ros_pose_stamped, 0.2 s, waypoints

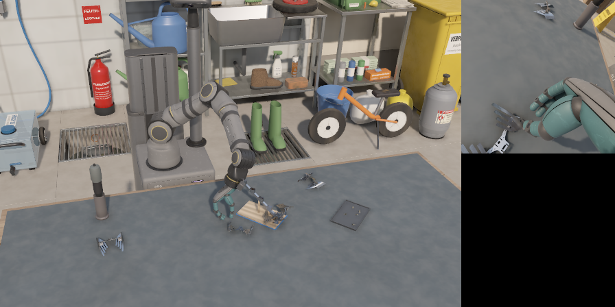R 480 153 804, 31 19 -93, -39 -87 -31, 17, tips 13 25 104, 18 55 106, 4 54 105. Base. Camera 1738 -190 1843, -82 23 -52, 26 96 1
pose: {position: {x: 0.4804, y: 0.1533, z: 0.8042}, orientation: {x: -0.957, y: 0.222, z: -0.131, w: 0.130}}
gripper: {position: 0.0169}
thumb: {thumb_x: 0.0127, thumb_y: 0.0247, thumb_z: 0.1042}
index: {index_x: 0.0175, index_y: 0.0545, index_z: 0.1055}
middle: {middle_x: 0.0036, middle_y: 0.0538, middle_z: 0.1051}
base: {forward: 0.0000, left: 0.0000, turn_left: 0.000}

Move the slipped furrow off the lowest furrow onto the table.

pose: {position: {x: 0.4739, y: 0.1497, z: 0.8219}, orientation: {x: -0.958, y: 0.222, z: -0.131, w: 0.129}}
gripper: {position: 0.0168}
index: {index_x: 0.0175, index_y: 0.0543, index_z: 0.1055}
middle: {middle_x: 0.0037, middle_y: 0.0543, middle_z: 0.1050}
